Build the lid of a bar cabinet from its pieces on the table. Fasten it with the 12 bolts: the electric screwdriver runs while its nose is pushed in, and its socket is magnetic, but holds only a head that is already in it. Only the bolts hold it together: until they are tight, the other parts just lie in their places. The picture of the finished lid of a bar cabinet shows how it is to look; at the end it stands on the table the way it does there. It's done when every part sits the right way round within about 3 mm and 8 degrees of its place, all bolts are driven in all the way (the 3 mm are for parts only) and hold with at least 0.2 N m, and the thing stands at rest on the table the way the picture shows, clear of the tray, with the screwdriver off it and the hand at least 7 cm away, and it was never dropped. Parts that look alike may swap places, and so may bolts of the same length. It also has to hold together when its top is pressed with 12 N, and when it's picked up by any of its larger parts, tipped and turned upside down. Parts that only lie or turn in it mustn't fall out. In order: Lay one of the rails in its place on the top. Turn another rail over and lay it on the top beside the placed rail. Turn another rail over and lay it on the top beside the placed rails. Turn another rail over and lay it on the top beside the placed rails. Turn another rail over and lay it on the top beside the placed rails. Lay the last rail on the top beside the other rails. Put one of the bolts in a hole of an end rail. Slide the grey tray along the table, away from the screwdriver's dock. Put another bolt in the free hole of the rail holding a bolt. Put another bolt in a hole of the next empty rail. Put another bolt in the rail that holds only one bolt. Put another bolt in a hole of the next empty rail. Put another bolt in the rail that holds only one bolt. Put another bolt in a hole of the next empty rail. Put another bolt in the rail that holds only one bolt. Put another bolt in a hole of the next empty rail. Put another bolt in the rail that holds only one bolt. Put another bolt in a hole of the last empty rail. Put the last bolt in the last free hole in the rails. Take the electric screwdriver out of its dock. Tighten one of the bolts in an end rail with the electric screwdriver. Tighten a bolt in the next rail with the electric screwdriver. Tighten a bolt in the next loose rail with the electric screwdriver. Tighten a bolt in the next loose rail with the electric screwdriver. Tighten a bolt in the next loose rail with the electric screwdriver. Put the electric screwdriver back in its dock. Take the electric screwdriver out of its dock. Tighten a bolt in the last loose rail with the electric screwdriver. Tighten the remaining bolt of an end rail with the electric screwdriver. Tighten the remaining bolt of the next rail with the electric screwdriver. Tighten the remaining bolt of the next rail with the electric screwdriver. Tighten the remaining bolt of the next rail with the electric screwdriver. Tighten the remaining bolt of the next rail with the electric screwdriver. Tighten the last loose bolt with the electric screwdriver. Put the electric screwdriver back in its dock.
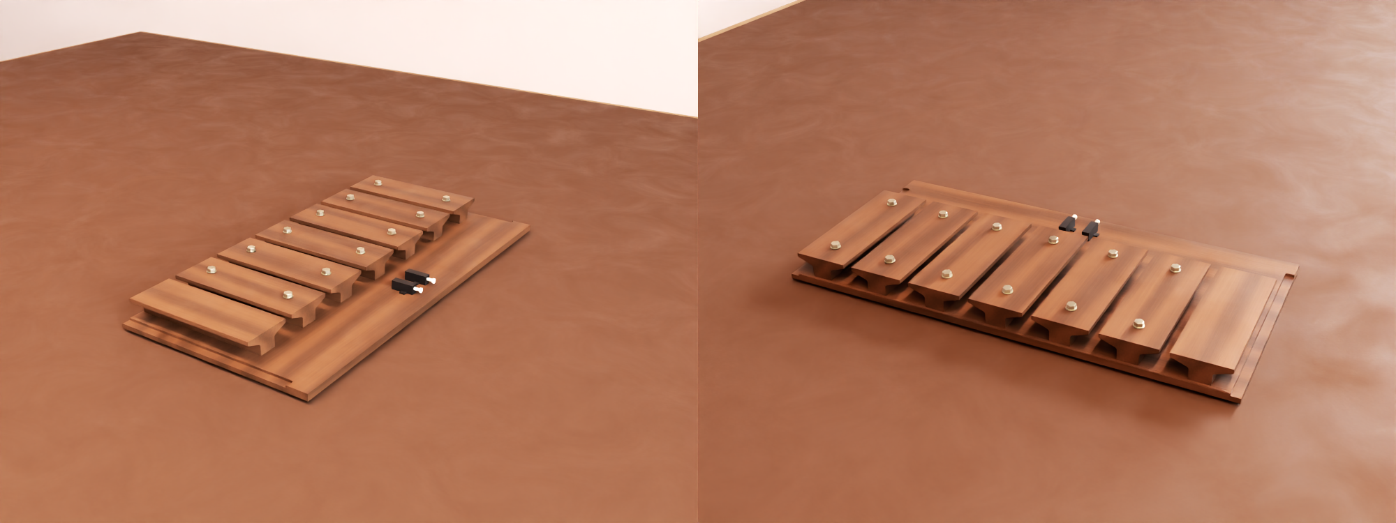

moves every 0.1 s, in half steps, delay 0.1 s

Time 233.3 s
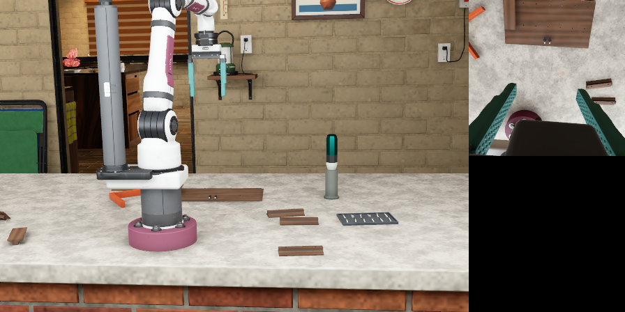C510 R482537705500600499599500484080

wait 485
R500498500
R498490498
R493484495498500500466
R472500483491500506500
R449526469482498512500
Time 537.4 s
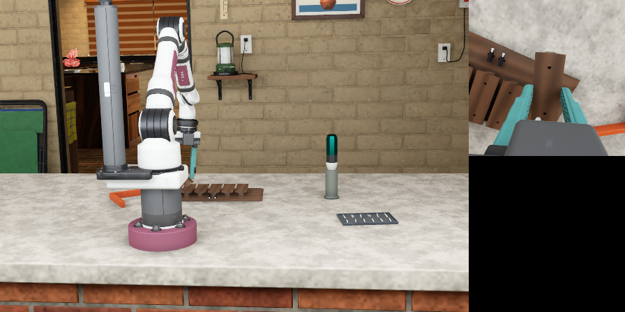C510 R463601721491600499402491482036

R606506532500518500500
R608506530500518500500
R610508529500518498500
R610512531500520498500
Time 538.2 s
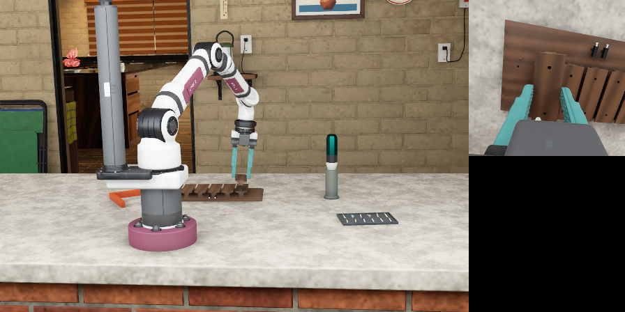C510 R506605733489599500401489508036

R552520514
R528524509500504498500
R513524506
R505518503
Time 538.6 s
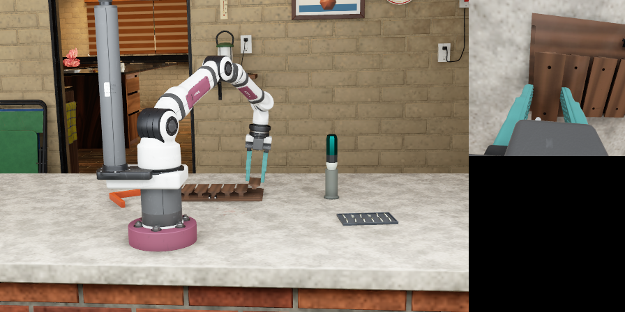C510 R514610735489599500401489513036

R502510500
R500502500502500500500
R500500500
hold
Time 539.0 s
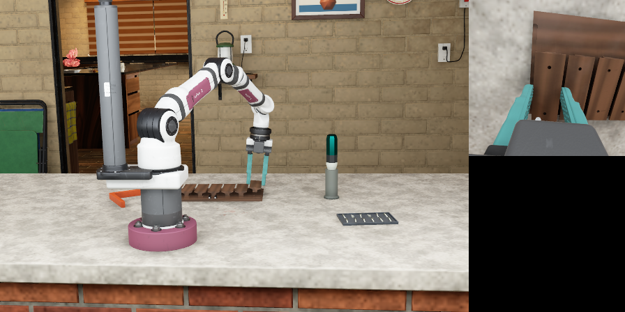C510 R514611735490599501401490513036

hold
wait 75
R500504500
R500508500
R500510502
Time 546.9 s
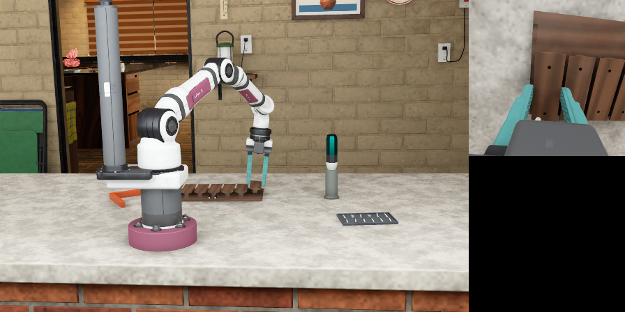C510 R514612735490599501401490513036

R500508502
R502506502
R502506500
R500504500
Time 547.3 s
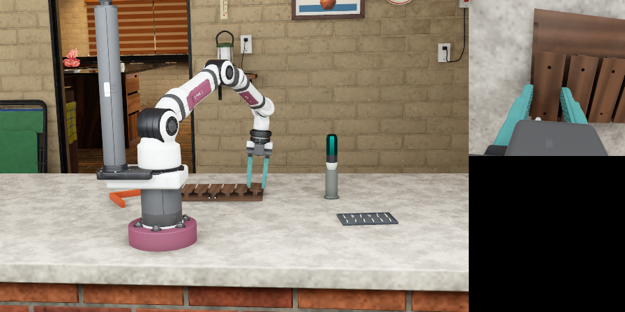C510 R514613735490599501401490513036

R498504502
hold
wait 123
R500502500500500500514
R500502500500500500508
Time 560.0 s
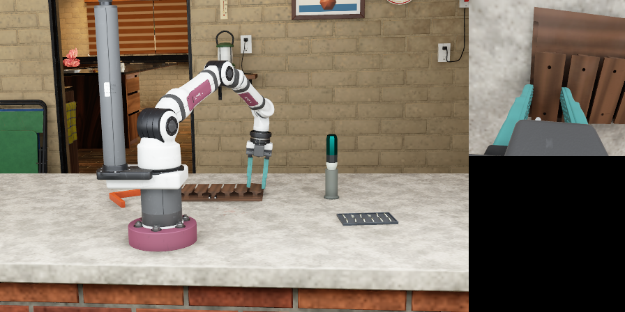C510 R514614736490599501401490513036

hold
hold
R500496500
R502484500
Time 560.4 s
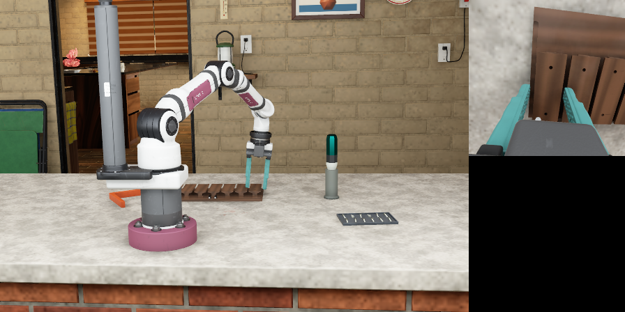C510 R514614736490599501401490513044

R507472495500500502466
R523472473504498509500
R539476450507498515500
R554480432512498518500
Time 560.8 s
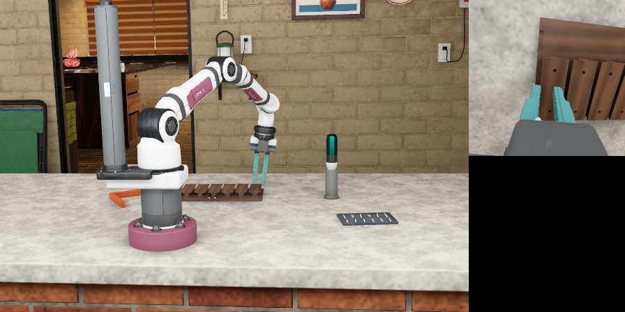C510 R518608730484599504402484511010

R560484423516496519500
R563484418520496518500
R563484418522498516500
R566490420523500514500
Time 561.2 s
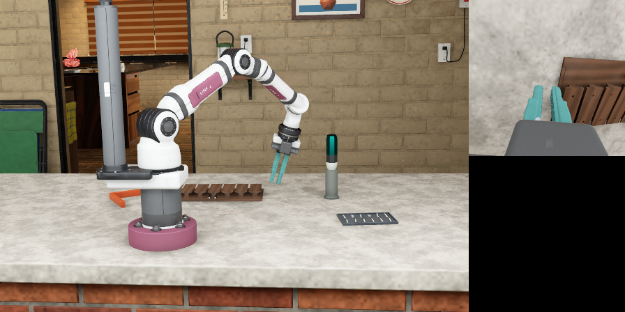C510 R531604713471594518405470506010

R568496419527502511500
R568500419528502507500
R566502420529504502500
R566506420530504498500
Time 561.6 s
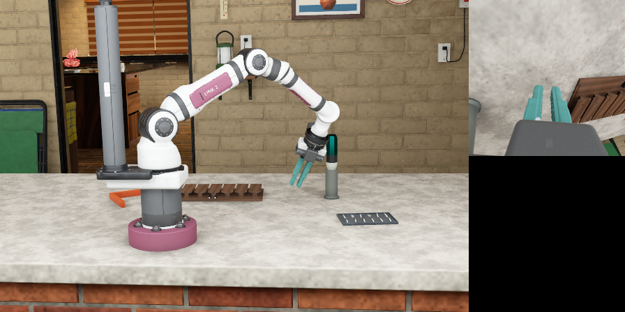C510 R545604696467586538407464501010

R566510420531506494500
R565508418533508490500
R567506415532510486500
R567508417529512482500
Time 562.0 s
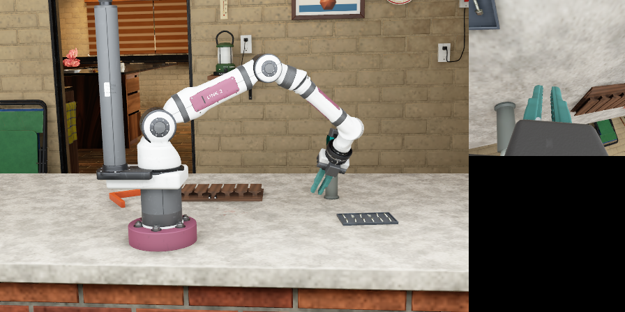C510 R559605678475576560405470498010

R564510422526514479500
R559512427524514475500
R555512428521514473500
R547516438518514476500
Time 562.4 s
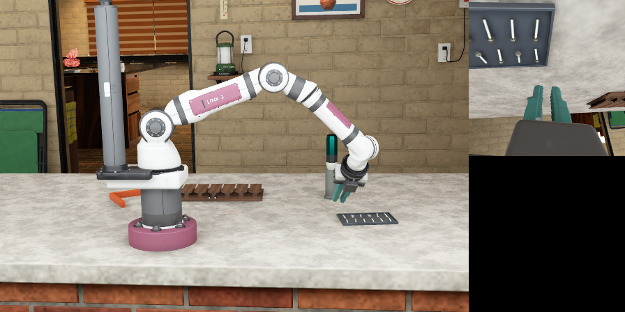C510 R571607662494566575401487503010

R537522452513512481500
R526522475506508489500
R513518493503504493500
R504510501
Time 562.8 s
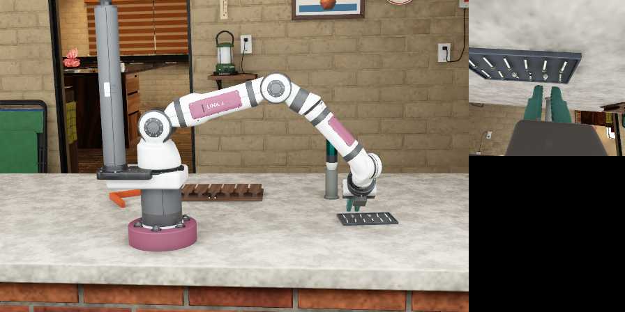C510 R577612656504561579400496508010

hold
hold
hold
hold
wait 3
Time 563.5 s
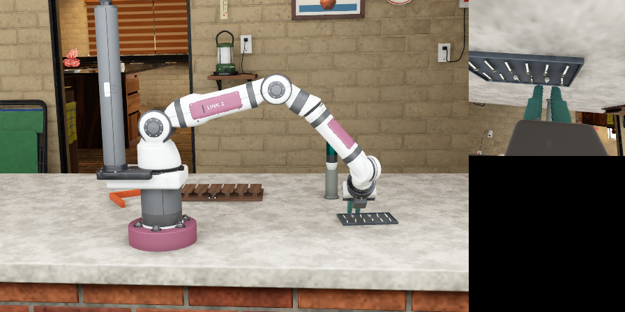C510 R577612656505561579400497509010

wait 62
R501504504
R500510508500502500500
R500514510
R502512510
R504510509
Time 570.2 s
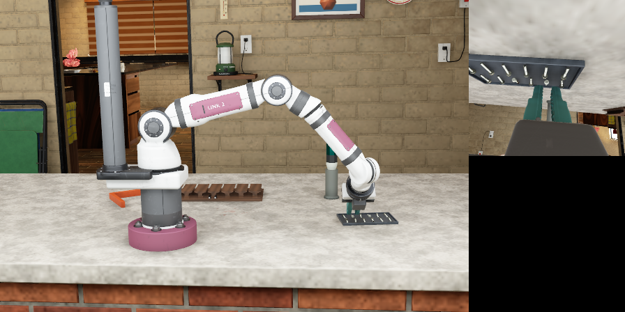C510 R577614657505561579401496509010

R502510508
R501508506500502500500
R501504506
R501502504
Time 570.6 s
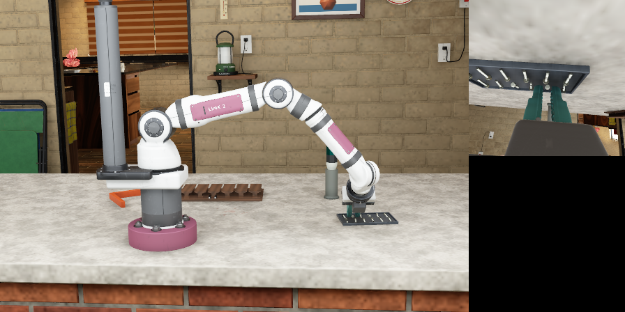C510 R577616659506561579401496510010

R500502502
hold
R500502500500500500490
hold
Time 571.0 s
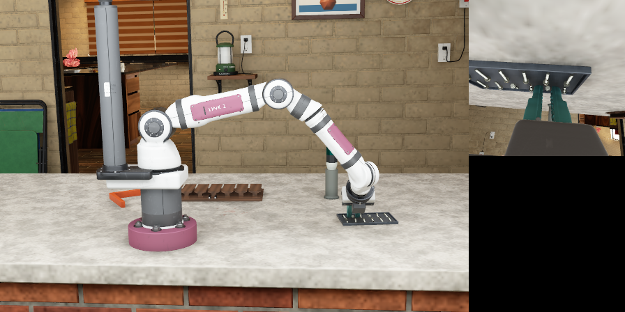C510 R577616660506561579401496510010

hold
hold
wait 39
R500494500
R498478502
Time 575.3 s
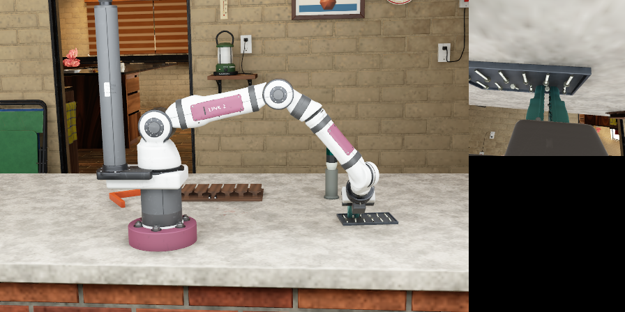C510 R577616660506561579401496510006

R487464509494498501500
R461456522486492503500
R436456535481486506500
R417462547475482507500
